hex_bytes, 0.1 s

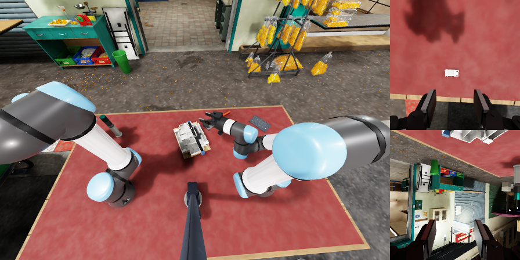R 61 595 493, -71 31 63, -66 3 -75, 50. L -777 696 446, 1 100 1, 13 1 -99, 49. Camera 852, 0 83 56, 100 0 0

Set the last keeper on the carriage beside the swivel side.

8008008008008008006AF7B87EF8E180B80280D6C5
